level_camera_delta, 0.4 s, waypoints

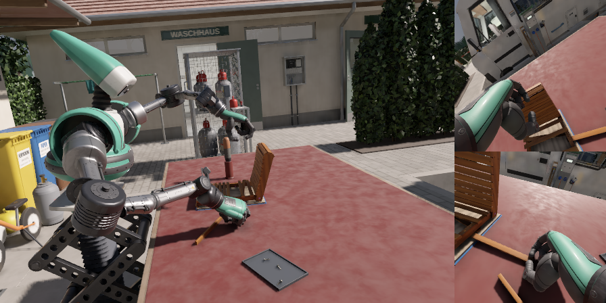R -11 478 988, 1 90 43, 100 0 -2, 2, tips 17 34 107, 19 56 108, 6 45 63, -10 43 56, -22 42 51. L 37 238 1177, 12 98 -13, -99 11 -8, 12, tips 17 -28 106, 17 -66 108, 6 -43 74, -10 -40 66, -21 -39 59. Base. Camera 481, -2 22 97, 100 9 0

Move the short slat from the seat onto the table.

R503504463499500500498t501506497i502494497m500500500r501499501l501499501 L500500500500499501500t500500500i500500500m500500500r500500500l500500501 B500500500
